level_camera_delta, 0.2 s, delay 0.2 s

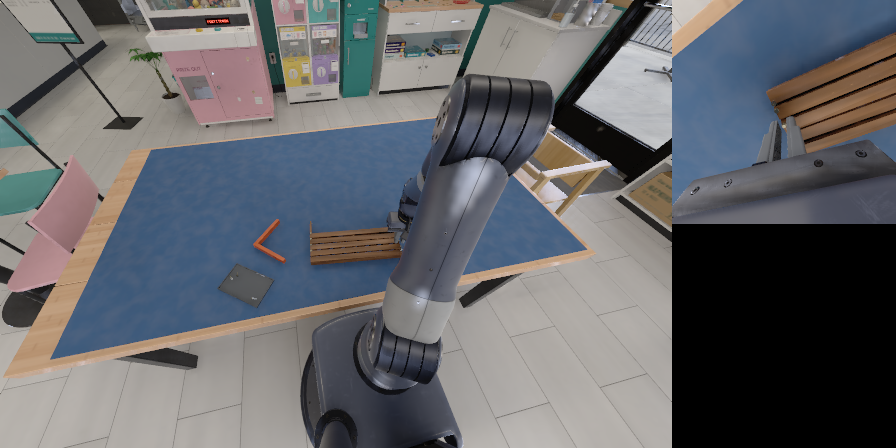R 218 646 419, 0 100 0, -100 0 2, 11. Base. Camera 687, 0 80 60, 100 0 0

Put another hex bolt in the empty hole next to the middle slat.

R484473493500493501496 B500500500
